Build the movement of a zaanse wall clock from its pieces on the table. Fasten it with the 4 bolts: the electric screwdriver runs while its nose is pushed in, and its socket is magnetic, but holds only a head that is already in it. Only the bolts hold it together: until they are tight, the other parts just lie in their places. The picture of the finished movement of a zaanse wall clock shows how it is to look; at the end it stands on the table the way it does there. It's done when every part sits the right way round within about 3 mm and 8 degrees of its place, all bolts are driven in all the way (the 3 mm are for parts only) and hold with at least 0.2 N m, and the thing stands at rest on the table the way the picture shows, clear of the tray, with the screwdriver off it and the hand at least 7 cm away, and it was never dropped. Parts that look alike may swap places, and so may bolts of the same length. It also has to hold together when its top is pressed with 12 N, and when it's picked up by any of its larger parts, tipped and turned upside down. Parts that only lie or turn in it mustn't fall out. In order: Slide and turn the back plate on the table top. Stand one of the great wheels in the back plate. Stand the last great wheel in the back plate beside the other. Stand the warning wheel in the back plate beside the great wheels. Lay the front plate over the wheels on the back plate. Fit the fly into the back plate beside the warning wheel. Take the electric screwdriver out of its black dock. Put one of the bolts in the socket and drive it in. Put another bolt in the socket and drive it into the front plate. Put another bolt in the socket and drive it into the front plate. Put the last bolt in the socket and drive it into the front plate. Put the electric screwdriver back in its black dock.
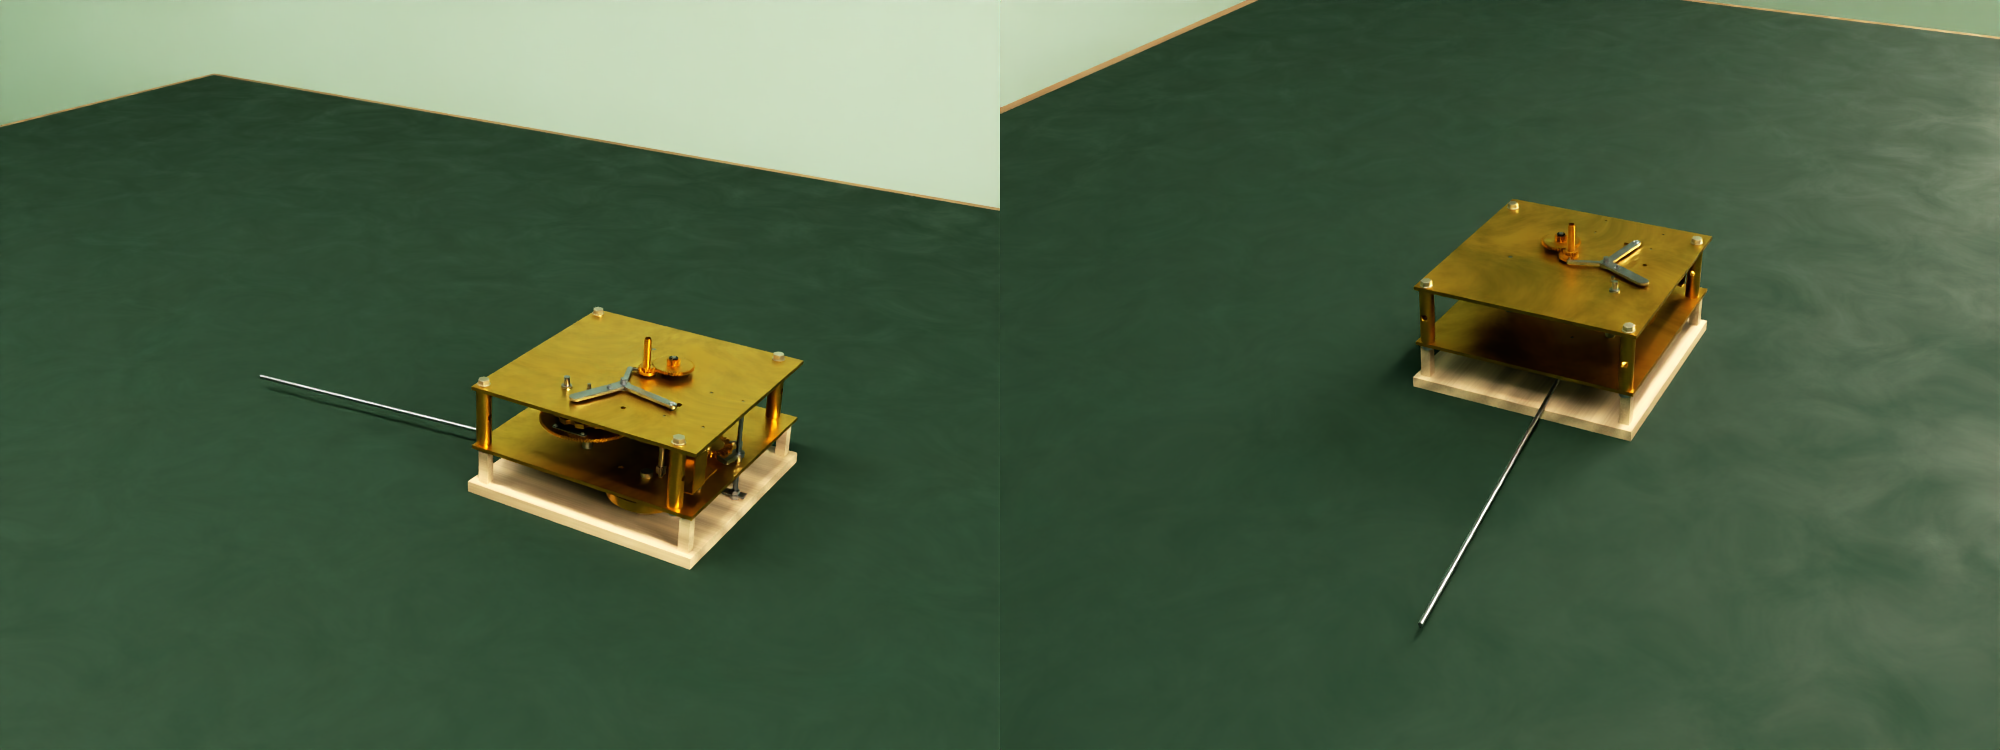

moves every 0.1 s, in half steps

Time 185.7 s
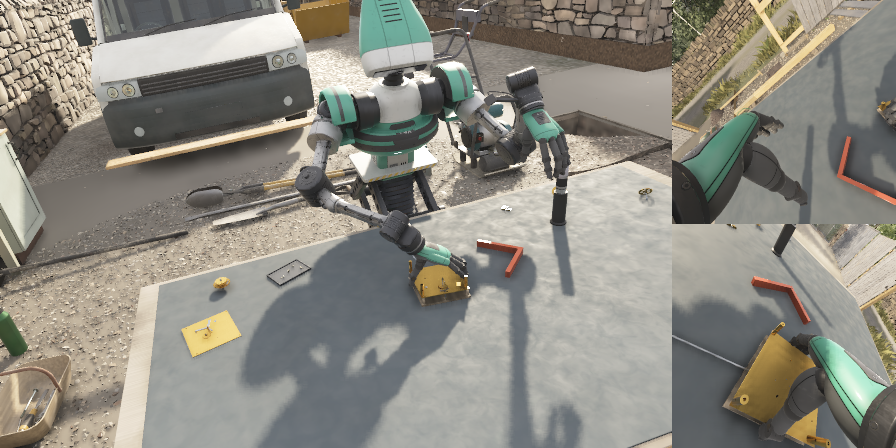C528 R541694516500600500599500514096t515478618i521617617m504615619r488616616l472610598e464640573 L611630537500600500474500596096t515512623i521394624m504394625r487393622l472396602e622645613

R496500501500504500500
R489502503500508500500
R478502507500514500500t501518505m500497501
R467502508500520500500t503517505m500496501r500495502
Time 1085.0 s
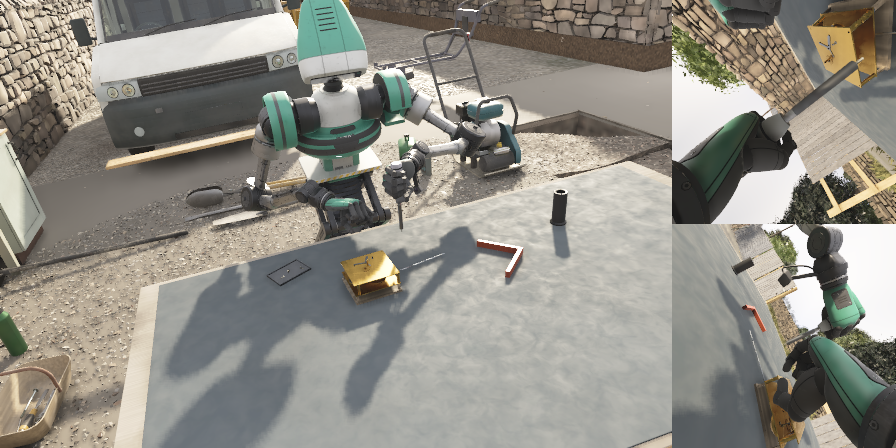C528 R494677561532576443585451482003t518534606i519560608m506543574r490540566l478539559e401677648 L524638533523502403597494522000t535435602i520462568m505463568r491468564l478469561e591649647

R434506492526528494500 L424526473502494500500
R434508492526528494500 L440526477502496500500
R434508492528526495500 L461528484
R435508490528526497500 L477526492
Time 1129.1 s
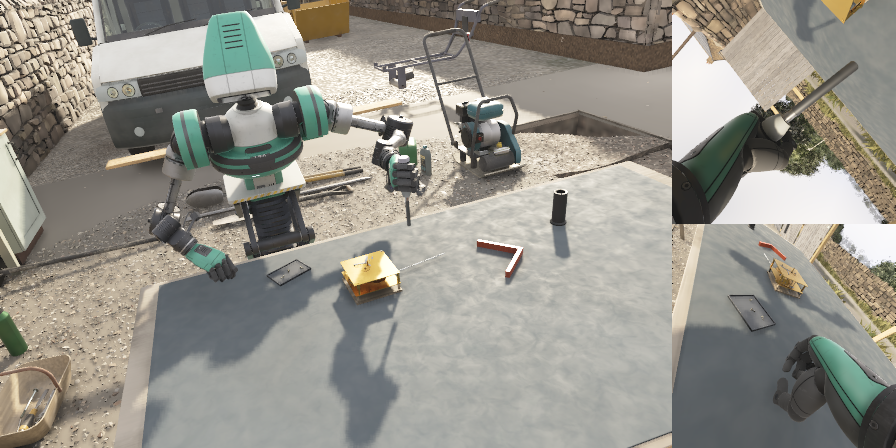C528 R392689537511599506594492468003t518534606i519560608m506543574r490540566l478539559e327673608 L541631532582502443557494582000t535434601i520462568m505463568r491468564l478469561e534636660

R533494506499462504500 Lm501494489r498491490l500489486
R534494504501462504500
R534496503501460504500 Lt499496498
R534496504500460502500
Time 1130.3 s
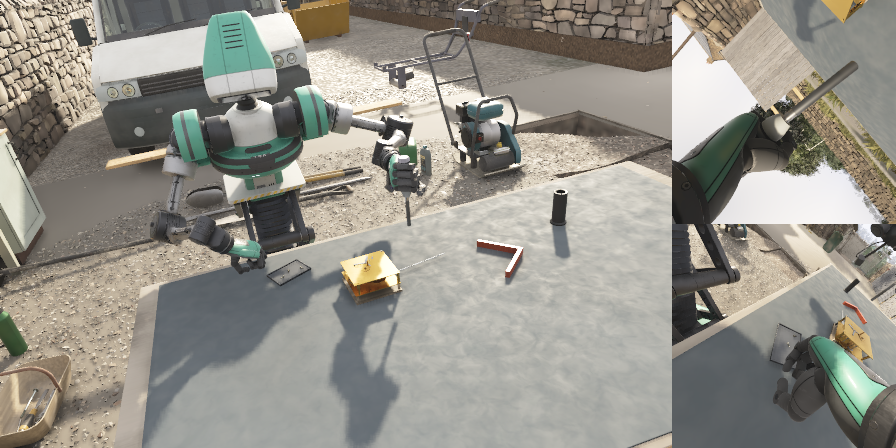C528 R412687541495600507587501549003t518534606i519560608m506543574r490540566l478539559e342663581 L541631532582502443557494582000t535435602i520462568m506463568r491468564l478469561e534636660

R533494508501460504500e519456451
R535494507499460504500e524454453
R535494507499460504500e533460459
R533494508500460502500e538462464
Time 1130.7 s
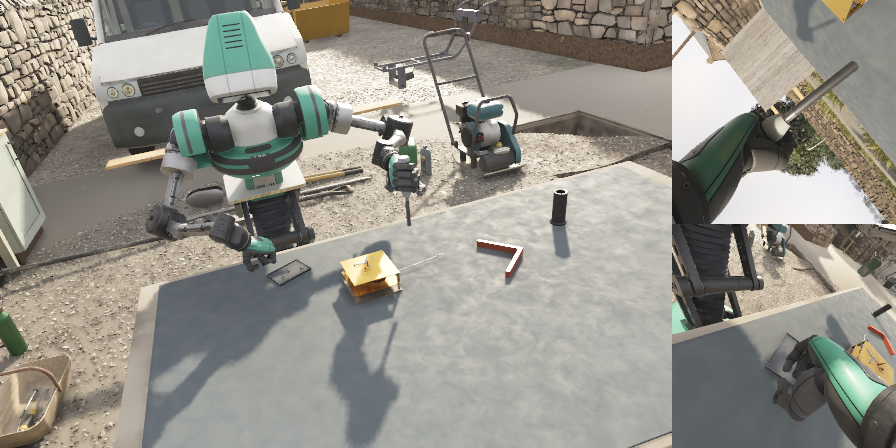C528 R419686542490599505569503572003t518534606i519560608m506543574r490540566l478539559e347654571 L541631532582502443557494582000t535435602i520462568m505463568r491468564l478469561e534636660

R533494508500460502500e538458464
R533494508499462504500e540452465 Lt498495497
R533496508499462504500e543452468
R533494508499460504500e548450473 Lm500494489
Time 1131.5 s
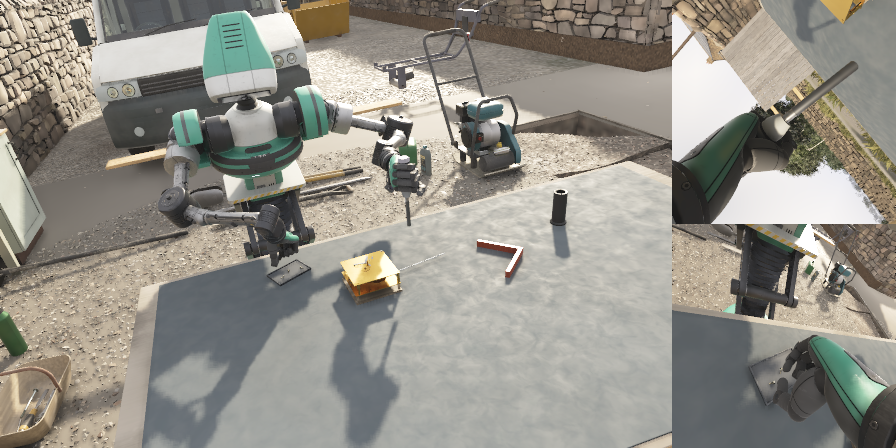C528 R432686545484599497522506597003t518534606i519560608m506543574r490540566l478539559e366638561 L541631532582502443557494582000t535435602i520462568m505463568r491468564l478469561e534636660

R512518503500482502500 Li500494488
R504522501500488502500e517492498
R500520500
R498514500
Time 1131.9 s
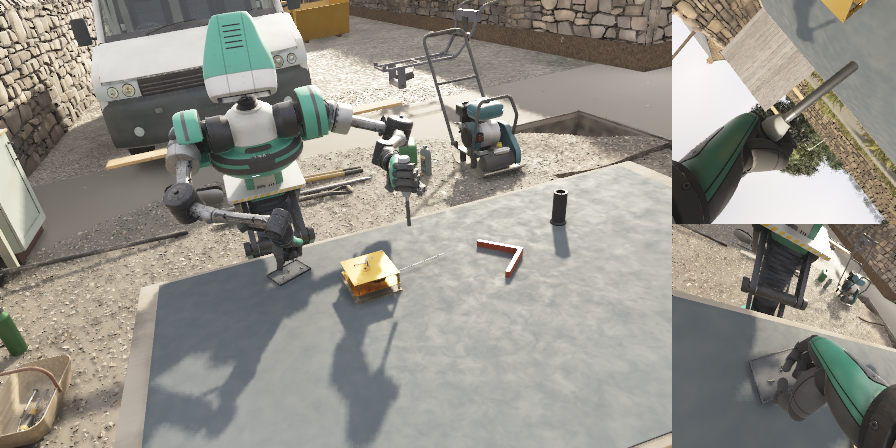C528 R433690545483598496512507599003t518534606i519560608m506543574r490540566l478539559e370635561 L541631532582502443557494582000t535435602i520462568m505463568r491468564l478469561e534636660

R498508500 Lt499496498
Li501494488m501494489
hold
hold
hold
Lt499495497
Lm500494489
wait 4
Li502494488
Lr500490491
Lt499495496
Lm499494489
hold
Li501494488
Lr499490491
hold
hold
Lr498491490
hold
Lm500494489
Lt498496498i500494488
hold
Lr499490491
hold
hold
hold
Li501494487
hold
hold
Lm501494489
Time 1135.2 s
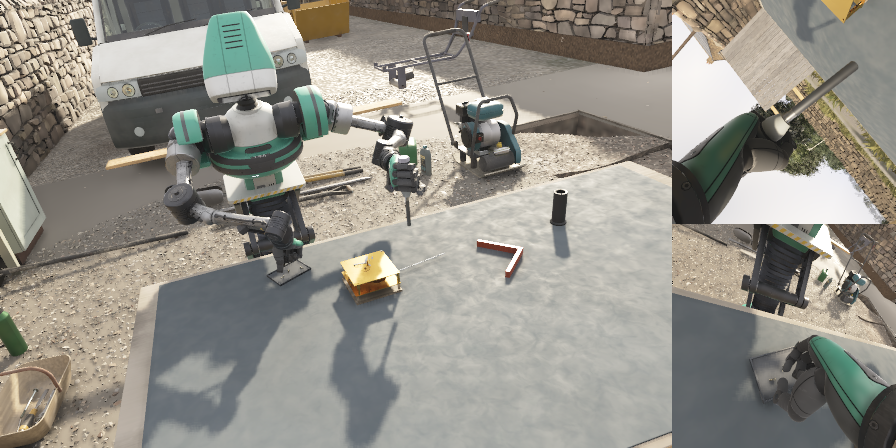C528 R433691545483599496513507599003t518534606i519560608m506543574r490540566l478539559e370636561 L541631532582502443557494582000t535435602i520462568m505463568r491468564l478469561e534636660

R498504501500498500500
R496512499t499499500i499501500
R494522499500496500500
R492528498500494500500t500499500
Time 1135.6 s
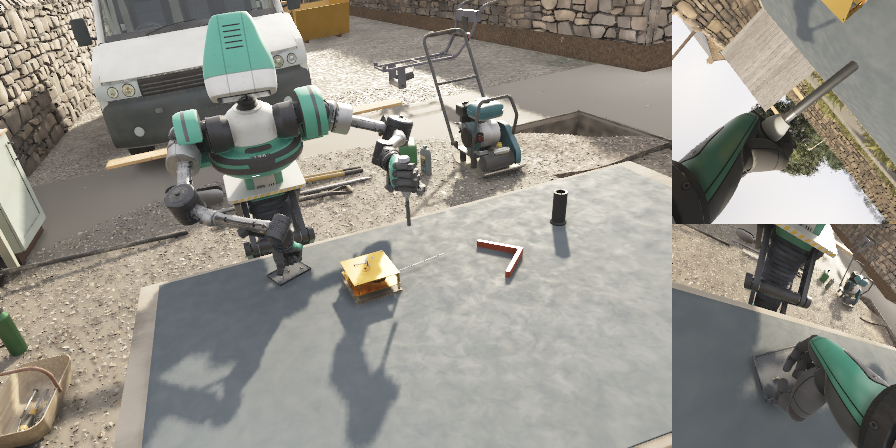C528 R433694544484599495511507599004t517534606i518561608m506543574r490540566l478539559e370637561 L541631532582502443557494582000t535435602i520462568m506463568r491468564l478469561e534636660

R492530500498492500500 Li502494488
R492526498 Lm500494489
R496518499 Lt499495497
R498512500
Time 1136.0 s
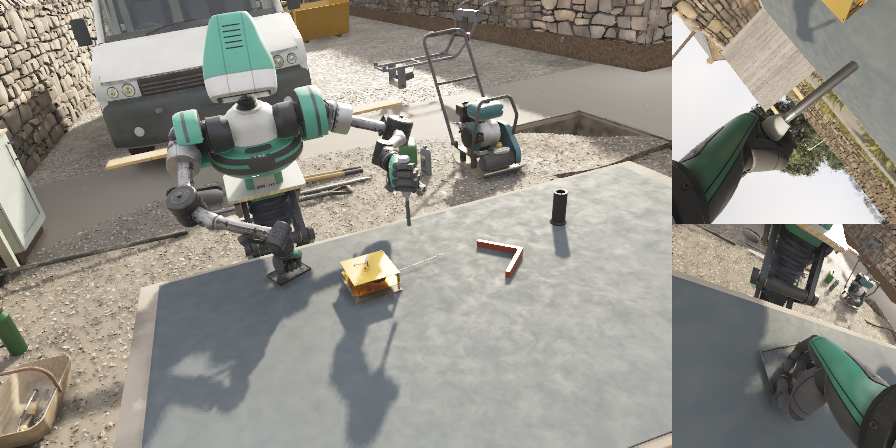C528 R431699544484598494508507599004t518533606i518561608m506543574r490540566l478539559e370638562 L541631532582502443557494582000t535435602i520462568m506463568r491468564l478469561e534636660

R498508500
R498504500 Li501494488
hold
Lm499494489
Ri500500501 Ll499490486
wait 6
R498504500 Lm500494489
hold
Rt500503499i500498500m500500499r500500499 Li500494488
Rt500504498i500497499m500500497r500500497l501500497 Ll499489486
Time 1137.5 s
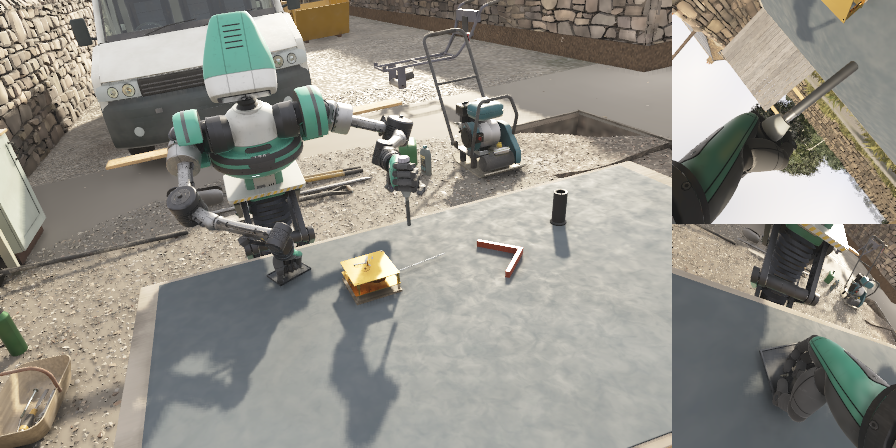C528 R431700544484599494508507599003t518534606i518560607m506543574r490540566l478539559e371639562 L541631532582502443557494582000t535435602i520462568m505463568r491468564l478469561e534636660

Rt500505498i500496498
Ri500496499m500500497r500500497 Lr500490491
Rt500503499m500500497r500500497l500500498 Li501494488
Rt500501500i500499500m500500497r500500497l500500498
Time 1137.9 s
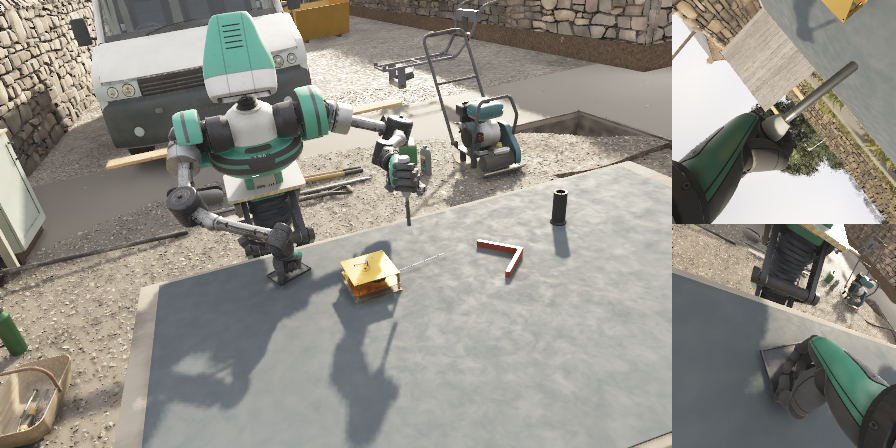C528 R431700544484599494508507599000t518538604i519556606m506543570r490540562l479540556e371639562 L541631532582502443557494582000t535435602i520462568m505463568r491468564l478469561e534636660

Rt500502500i500498500m500500497r500500497l500500498
Rt500501500i500499500m500500497r500500497l500501498 Lt499495497m501494489
Rt500502500i500497500m500500497l500501498 Lr499490491l500489486
Rt500503500m500500497r500501498l500501498
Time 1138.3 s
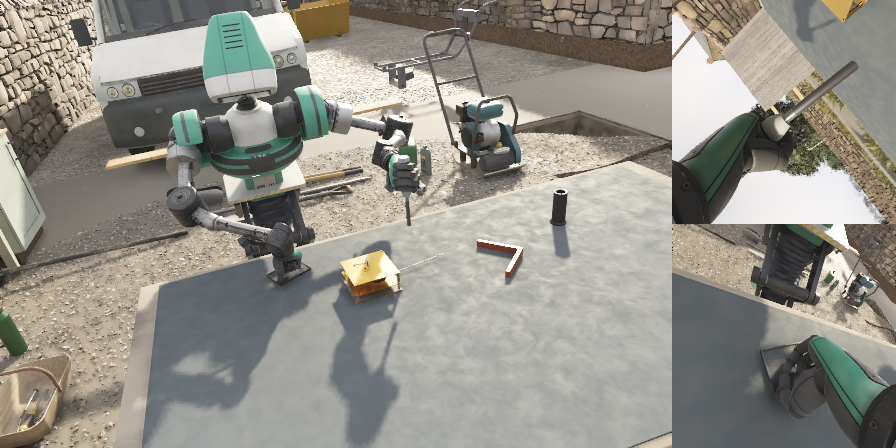C528 R431700544484599494508507599000t518540604i519555606m506543566r490540558l479540553e371639562 L541631532582502443557494582000t535435602i520462568m506463568r491468564l478469561e534636660

Ri500497499m500501498
Rt500503499m500501498l500501499
Ri501496499r499501499l500501499 Lm500494489r498491490
Rt500502499i500497499m500501499 Li501494488
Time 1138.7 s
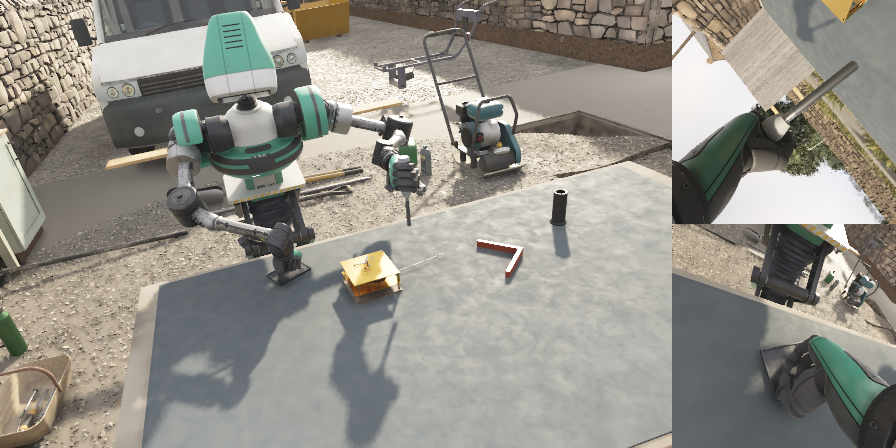C528 R431700544484599494508507599000t518541605i519554606m506544563r490541557l478542551e371639562 L541631532582502443557494582000t535435602i520462568m506463568r491468564l478469561e534636660

Rr499502499
Rt500503499m500500501r500501500 Ll499489487
Lr499490491
Lm499494489
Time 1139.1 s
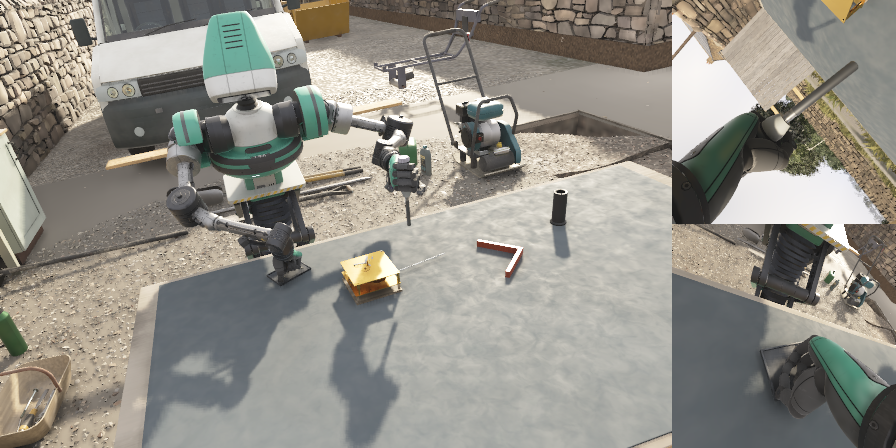C528 R431700544484599494508507599000t518541605i519554607m506545564r490543557l478542551e371639562 L541631532582502443557494582000t535435602i520462568m506463568r491468564l478469561e534636660

Ri501497499
hold
R500500502
R500498502
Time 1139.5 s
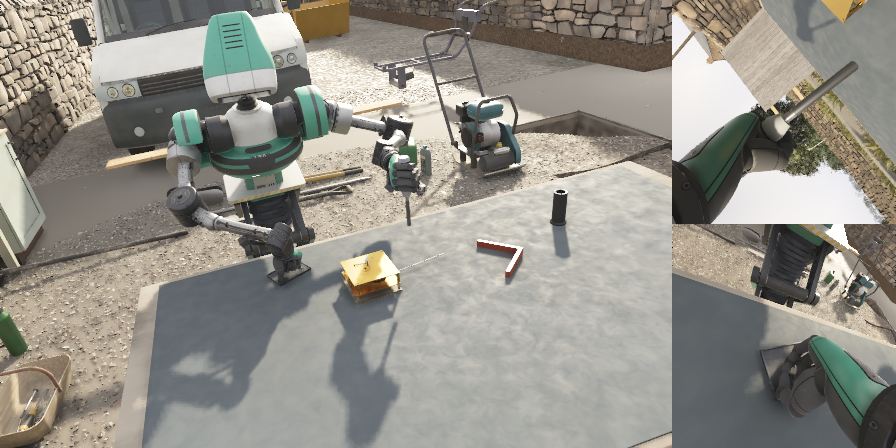C528 R431700544484599494508507599000t518541605i520554607m506545564r490543557l478542551e370639562 L541631532582502443557494582000t535435602i520462568m505463568r491468564l478469561e534636660

R500494500
R500488500t501504498i500496498m500500499
R501482502r500501499 Lm500494489
R503478503
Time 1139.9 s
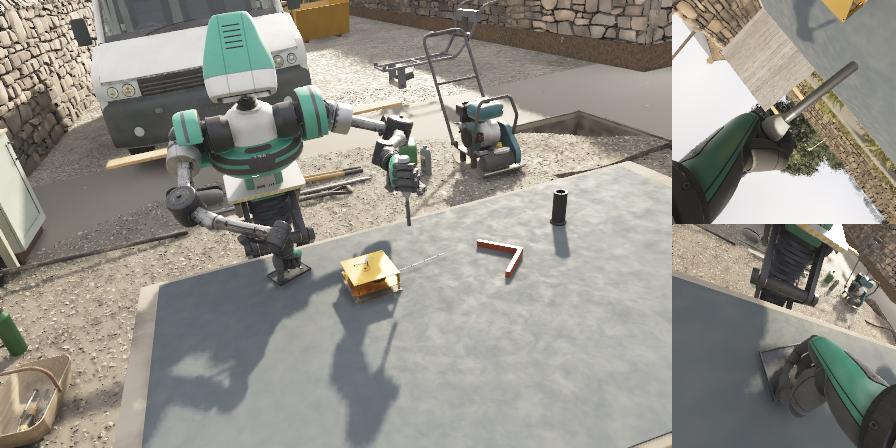C528 R431698544484599494508507599000t518541605i519554607m506545563r490543556l478542551e370638562 L541631532582502443557494582000t535435602i520462568m505463568r491468564l478469561e534636660

R503480503
R501486502
hold
R500498500
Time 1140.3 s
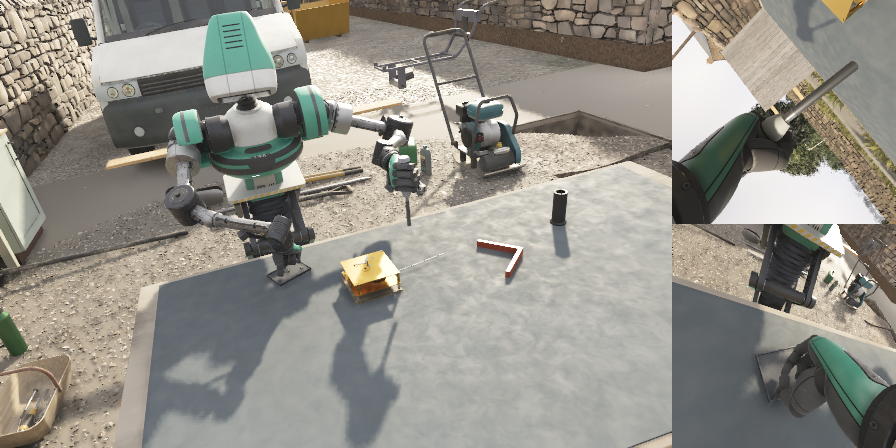C528 R432695544484598494508507599000t518541605i519554607m506545563r490543556l478542551e370638562 L541631532582502443557494582000t535435602i520462568m505463568r491468564l478469561e534636660

hold
hold
Lt499494496m501494489
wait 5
Rt501505498 Lm500494489
hold
Lt499495497
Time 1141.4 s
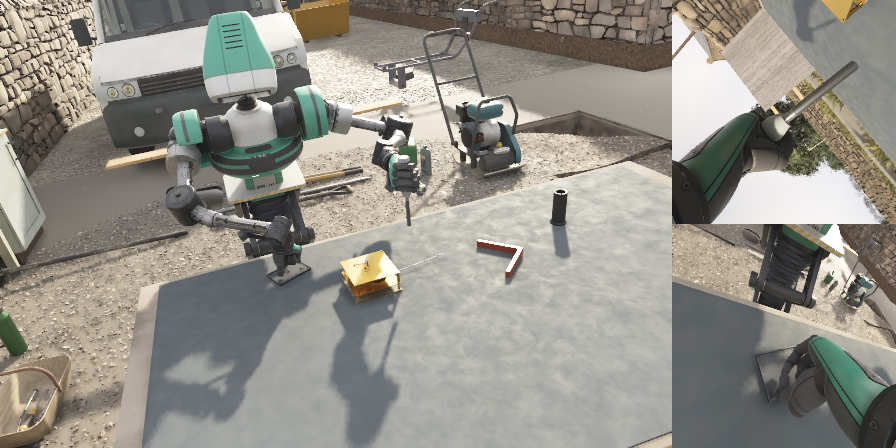C528 R432695544484599494508507599000t518541606i519554607m506545563r490543556l478542551e370637562 L541631532582502443557494582000t535435602i520462568m506463568r491468564l478469561e534636660

hold
R500494500
R500486500e499488496 Li502494488m499494489
R502476499499500498500
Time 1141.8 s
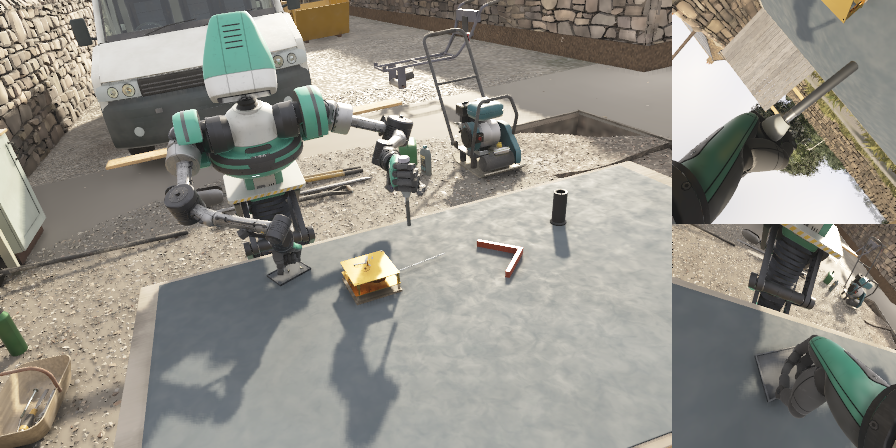C528 R432693544484599494508507599000t518541606i519554607m506545563r490543556l478542551e370637561 L541631532582502443557494582000t535435602i520462568m505463568r491468564l478469561e534636660

R503470497496504493500
R504464493493506486500 Li501494488
R507458489490510481500
R510458484489512477500 L494496499
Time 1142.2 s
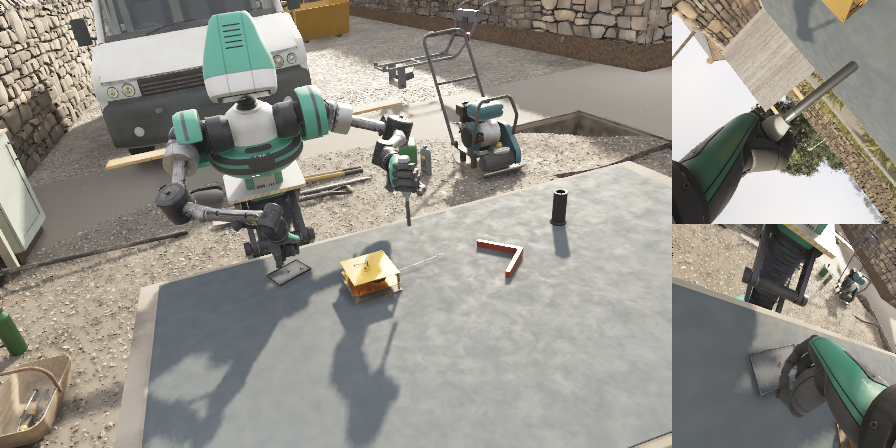C528 R434686542494599489514512598000t518541606i519554607m506545563r490543556l478542551e365635560 L541631532582502443557494582000t535435602i520462568m505463568r491468564l478469561e534636660

R511462482486514474500 L487496495502504500500
R511464480485514469500 L472494489501510502500m500494489
R513462481483514469500 L455492482500518502500
R514464479483516469500 L436490476500526500500
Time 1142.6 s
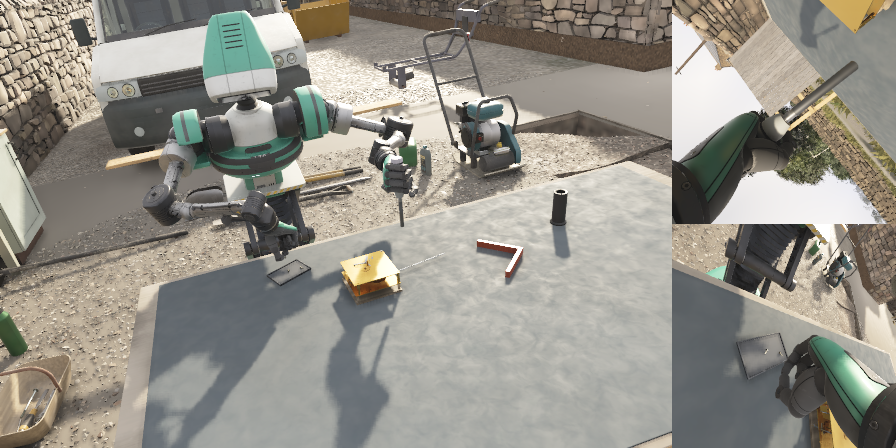C528 R437678538513597478527518595000t518541606i519554607m506545563r490543556l478542551e356634560 L534630529577502436564494577000t535435602i520462568m505463568r491468564l478469561e534636659

R516466477485516469500 L422492468500530500500t498495497
R516468477486516467500 L412492463500534502500r500490491
R516468477483514469500e459502506 L409494458501538502500
R516470479483514469500 L407494458502540500500
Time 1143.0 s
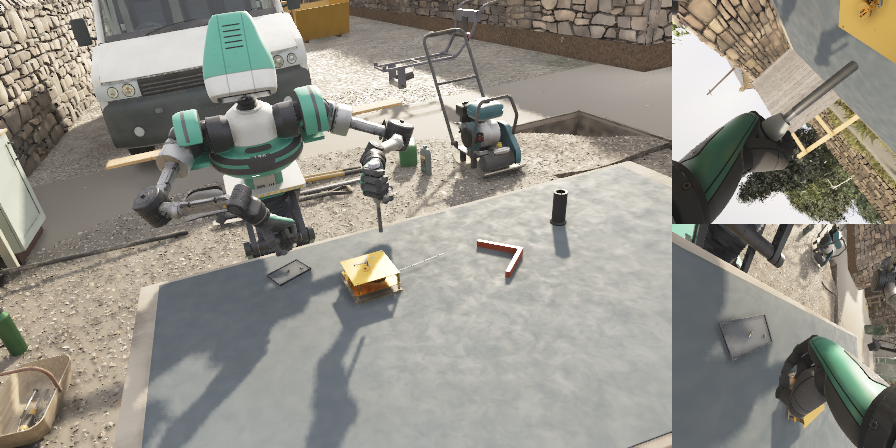C528 R442672532530589465541521589000t518541606i519554607m506545563r490543556l478542551e347635561 L516629520560503420580494559000t535435602i520462568m505463568r491468564l478469561e534637652

R516472479483514469500 L407494458500540500500
R516476479484516467500 L407494458500540502500r499490491
R516480477484516467500 L408492456501538502500
R518488478483516469500 L406490456502538500500i500494488
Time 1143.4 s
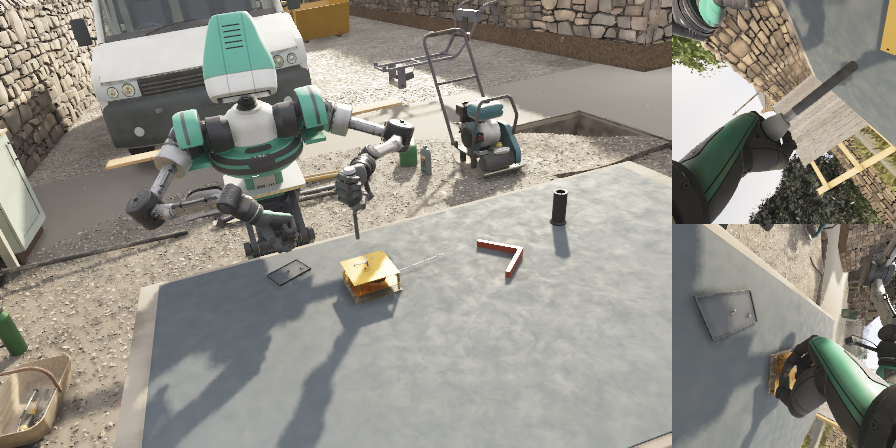C528 R446667527544576452555519581000t518541606i519554607m506545563r490543556l478542551e340638563 L496628510537502407593494536000t535435602i520462568m505463568r491468564l478469561e533634642

R519494476483514469500 L404490455502540500500m501494489
R519498476485514469500 L411490461500538500500r498490491
R516502479486512474500 L424492466500532502500i501494488
R517502482486512476500 L431494470501528502500
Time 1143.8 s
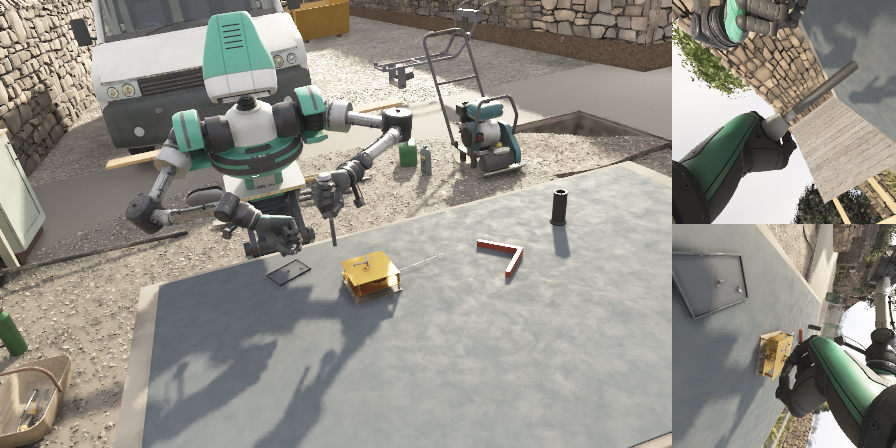C528 R450666522552561440566515573000t518541606i519554607m506545563r490543556l478542551e337643567 L478626502513501401599495513000t535435602i520462568m506463568r491468564l478469561e532621629

R518502480486512474500 L430494468502530500500e473382437
R520504478485514471500 L428494467502532499500
R520506476483514469500 L431502470502530499500m500494489
R522506477483514469500 L447506474502522500500
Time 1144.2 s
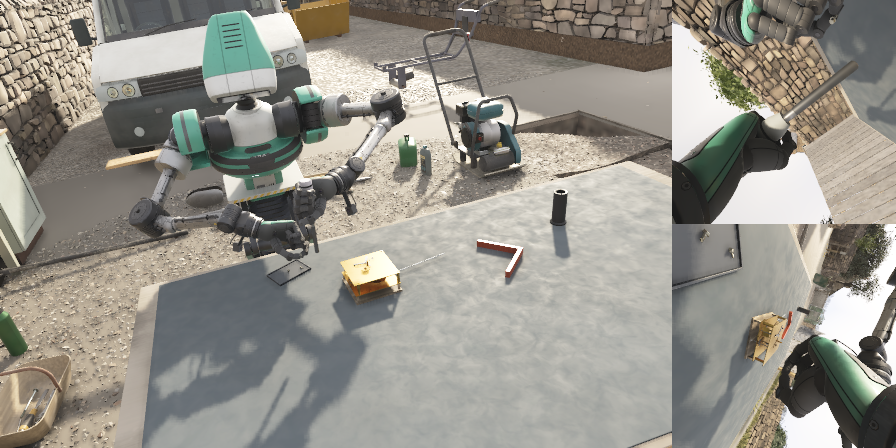C528 R454666517556543430575508565000t518541606i519554607m506545563r490543556l478542551e336649571 L464626495493502400600495493000t535435602i520462568m506463568r491468564l478469561e525602617

R524504471484514473500 L463512482502514500500
R526504470487512478500 L480512491502508500500
R524504471490508483500 L493510496502504499500
R521504474493506486500 L496508499
